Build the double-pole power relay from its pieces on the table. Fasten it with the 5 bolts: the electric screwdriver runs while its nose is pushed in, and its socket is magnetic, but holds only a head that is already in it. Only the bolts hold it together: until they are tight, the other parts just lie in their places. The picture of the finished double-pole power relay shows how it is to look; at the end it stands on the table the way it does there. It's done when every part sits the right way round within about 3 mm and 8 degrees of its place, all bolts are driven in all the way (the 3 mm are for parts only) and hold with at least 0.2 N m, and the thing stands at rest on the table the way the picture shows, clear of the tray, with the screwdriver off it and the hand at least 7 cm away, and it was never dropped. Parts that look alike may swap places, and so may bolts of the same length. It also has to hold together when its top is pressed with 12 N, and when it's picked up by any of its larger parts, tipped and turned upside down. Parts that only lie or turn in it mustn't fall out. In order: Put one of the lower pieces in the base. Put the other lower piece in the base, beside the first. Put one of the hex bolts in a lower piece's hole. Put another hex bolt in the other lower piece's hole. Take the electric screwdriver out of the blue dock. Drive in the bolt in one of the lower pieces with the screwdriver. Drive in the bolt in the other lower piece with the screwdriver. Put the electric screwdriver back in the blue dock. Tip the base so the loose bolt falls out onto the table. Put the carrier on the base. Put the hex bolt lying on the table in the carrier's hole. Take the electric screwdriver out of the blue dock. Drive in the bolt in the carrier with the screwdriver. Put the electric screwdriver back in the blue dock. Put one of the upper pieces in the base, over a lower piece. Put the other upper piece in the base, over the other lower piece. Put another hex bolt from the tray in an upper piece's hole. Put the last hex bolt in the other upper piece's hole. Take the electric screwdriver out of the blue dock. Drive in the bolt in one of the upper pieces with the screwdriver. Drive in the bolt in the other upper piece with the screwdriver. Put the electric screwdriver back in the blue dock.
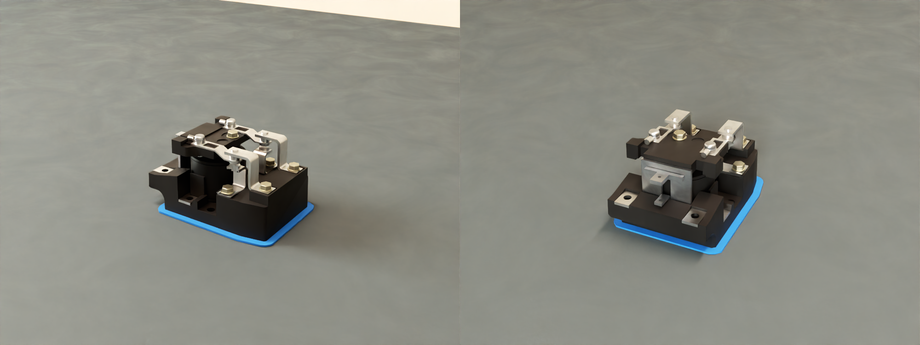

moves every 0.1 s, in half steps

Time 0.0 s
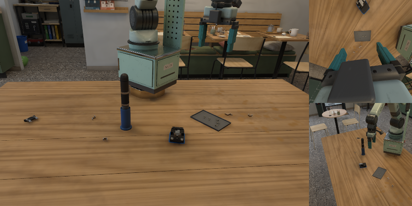C527 R552544444500600500423500563094e505450501

hold
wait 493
R498502499500504500500
R496506495500516500500
R487512491499528502500
R474524481499542502500
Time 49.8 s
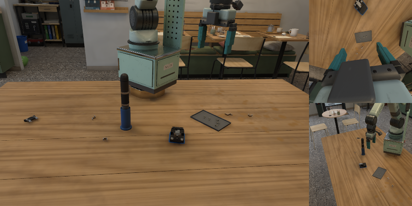C527 R550546442499600500433500574094e506451500

R458536472499554502500
R442550464499564502500
R432558458498566504460
R427564455498566504460
R424566456499562502460
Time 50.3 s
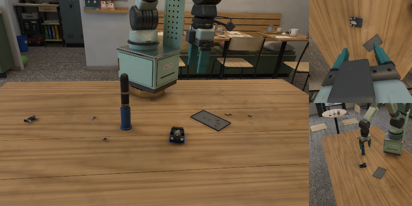C527 R534561432497600500486499599070e506455493

R419566456499558502460
R421562461499554502467
R418564466501554503500
R418566471501554503500
R414566473501552503500
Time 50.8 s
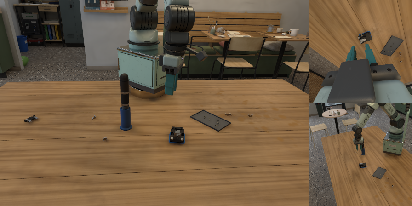C527 R512579422496600503536499593030e504463481

R413562475499550502500
R410562478499550502500
R412562481501550503500
R414562487501548503500
R411564492501550503500
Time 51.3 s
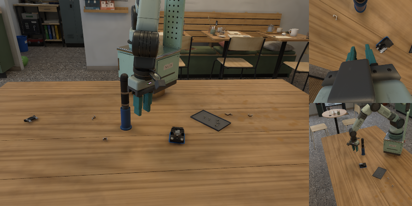C527 R488595417496600506574499567030e498475468

R409564496502548501500
R407568499502550501500
R412568502501550503500
R413568505501548503500
R425560507500542500500
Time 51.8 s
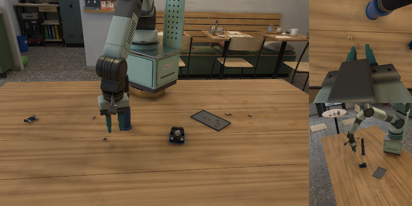C527 R464614417498600509596500527030e487489458

R442552507500534500500
R460546506500522500500
R480536503500510500500
R492520502
hold
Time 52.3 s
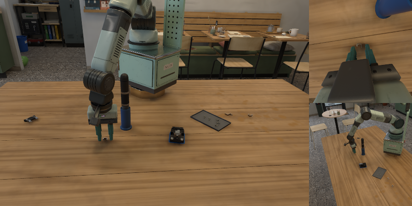C527 R457623418499600510599499513030e480498454

R500500500
hold
R500502500
hold
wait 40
R500502500500500500494
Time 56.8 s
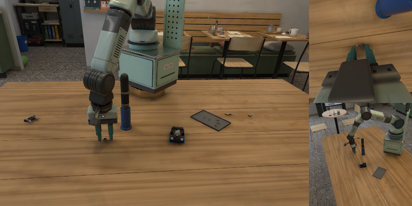C527 R457623418499600510599499514030e480498454

R497504501
R496506500
R495508502
R496510503
R499508502
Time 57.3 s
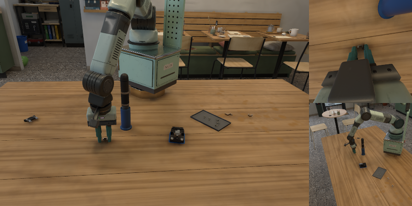C527 R456625418499600510599499513024e480499454

R500506500
R500504500
R500504500
hold
hold
R500502500
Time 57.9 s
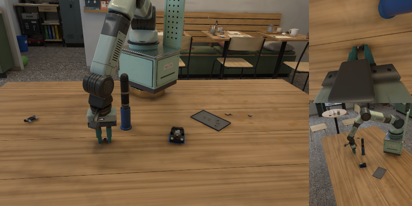C527 R456626418499600510599499513024e479500453

hold
R500502500
hold
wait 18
R500500500498500499476
hold
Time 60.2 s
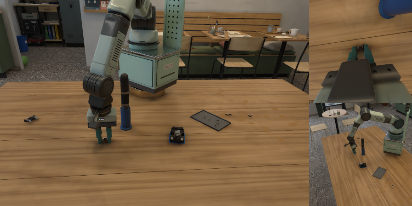C527 R456626418500600509599499513024e479500453

R500500500500500500500
hold
hold
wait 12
R500492500
R500474500e495476509
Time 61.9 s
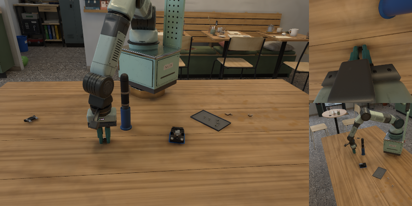C527 R456626418500600509599499513015e479500453

R495452502493502501500
R489434503482508499500
R484426507470514497500
R472424514455518496500
R467436518449520497500
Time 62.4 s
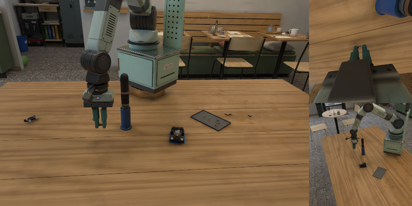C527 R452609420501599487600500505015e469480465

R467456518452520501500
R469474519457518504500e359486587
R466490520454518504500e352522583
R464508519447522505500
R462528520439524507500
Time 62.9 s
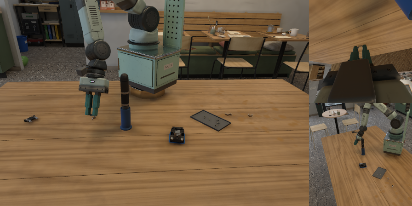C527 R444603425493587450599501488015e432480487

R464550516439524512500
R470564513446522511500
R478568511460516510500
R485564510476510507500
R493552508
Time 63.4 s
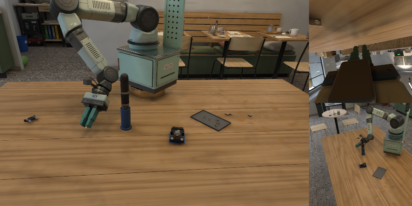C527 R436618429474554420595499469015e408519493

R497534505496502503500
R498516504
hold
R500502500
hold
hold
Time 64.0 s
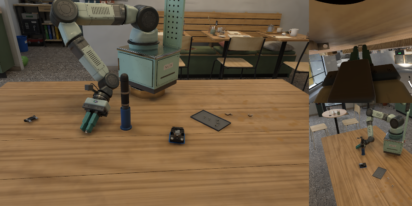C527 R435623429473552419595500468015e408525493

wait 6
R500502500
R500504500
R500504500
hold
R500502500
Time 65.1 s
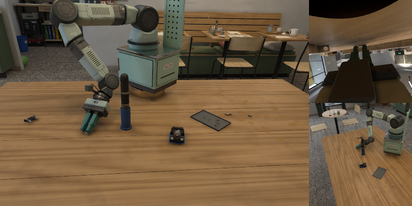C527 R435623429473552419595500468015e408525493

hold
R500504500
hold
R500500500
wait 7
R500500500500500500514
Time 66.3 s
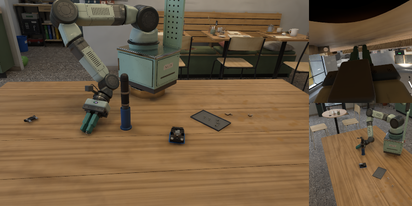C527 R435623429473552419595500468015e408526493

R500500500500500500511
hold
hold
hold
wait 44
R499496502
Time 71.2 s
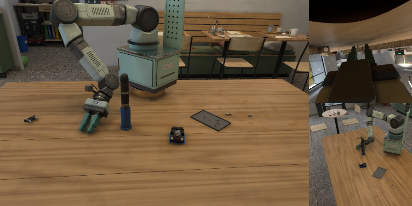C527 R435623429473552419595500468026e408526493

R501490503
R500482504
R501476503505496498500
R504476502514492496500
R503480499524484493500
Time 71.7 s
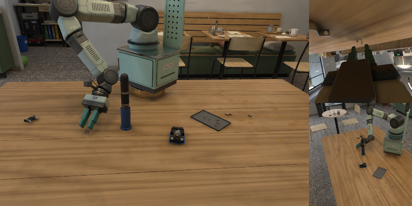C527 R435619430475555420595500470026e408518494

R503492499537474491500
R501498498549466490503
R499498497554462493500
R501496498557458497500
R500498500555456500495
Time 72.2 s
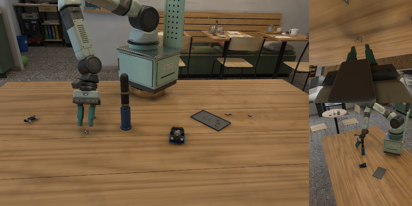C527 R436617430501586449600501502029e421492489

R501496498545452504500
R500496496535442508500
R501498498519438503500
R500500500497438496500
R500502500480442487500
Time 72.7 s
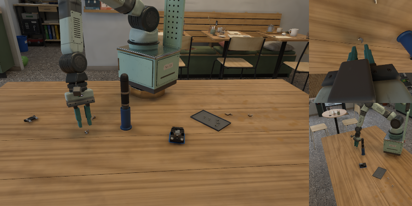C527 R436617429517595474585499552024e427489484

R501502498468446475500e370592616
R502500496464452466500
R497498496463456459500
R498498495465460456500
R499500497468460450500
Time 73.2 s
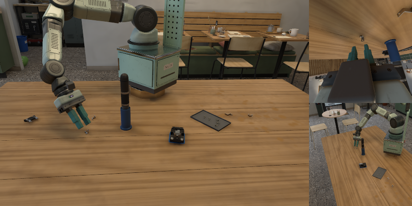C527 R436617428553577464557499582024e399522513

R501500498472464451500
R501502498478470456500
R500508504486478467500
R500520516494490483500
R502520517498498495500
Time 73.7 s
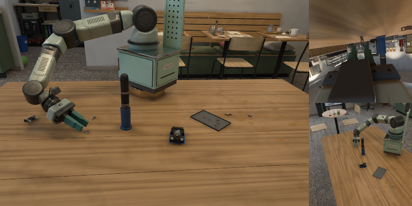C527 R436618430585544471532501595024e400549515

R501512510e500514509
hold
hold
hold
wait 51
R500502500500500500494
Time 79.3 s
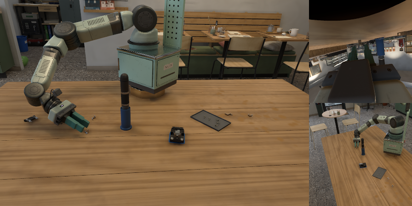C527 R436620431585543471532500595024e400551516

R500504500
R502508501
R501510503500500500505
R501510503
R502508501
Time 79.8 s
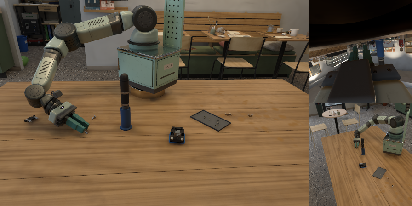C527 R436622431585544471532500595018e400552516

R502508501
hold
R500502500
R498502499
hold
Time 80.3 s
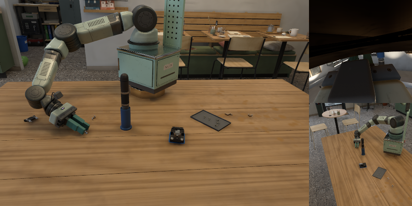C527 R436623431585543471532500595018e400553515

R501502498
R501502498
R500504500
hold
R500500500
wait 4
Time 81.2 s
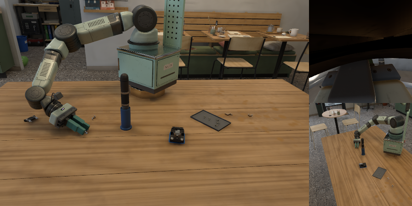C527 R436623431585543471532500595018e401553515

hold
hold
R500502500
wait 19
R500502500500500500482
hold
hold
hold
hold
hold
hold
hold
hold
hold
hold
hold
hold
hold
hold
hold
hold
R501502498
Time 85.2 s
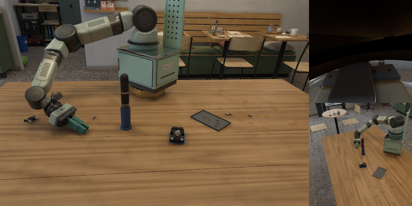C527 R436623431586543471532500595007e401553515

R505488496
R510468494501500503500
R524452486504500514500
R538448473507500524500
R552452455509498533500
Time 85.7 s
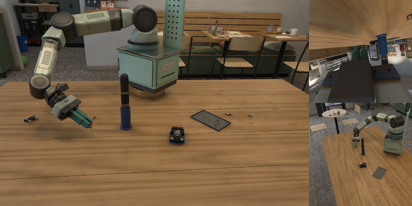C527 R442613427579555473532501595007e399541513

R557460442512498536500e523396426
R558468432512498536500
R556474423509498537500
R557482422508500534500
R561486422507500533500
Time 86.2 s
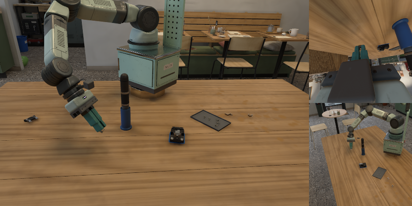C527 R457607410559578480530501595007e412516488

R567488427507498533500e594442403
R574488436508498534500
R583490450508498536500
R595490461507498538500
R595494486507498538500e634446444
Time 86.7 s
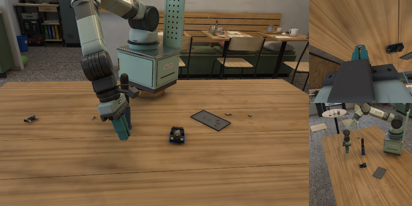C527 R481604394528595488527504596007e443500465

R593496510508496536500
R591498530508496536500
R592500544508496536500
R583504557506498535500
R575506567506498535500
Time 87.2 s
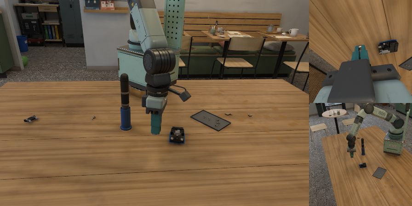C527 R502604403499600493522507597007e480487459

R570510575508496536500e627480510
R567514578508496536500
R565518577507496538500
R565522572505496541500
R559530555506496540500
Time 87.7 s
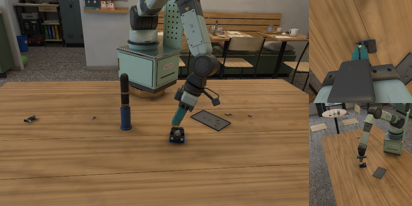C527 R522609425461592498515509598007e514487464

R555540537506496535500
R542542523504496523500e578562508
R525540512501498510500e554544509
R511526504501500503500
Re517510507
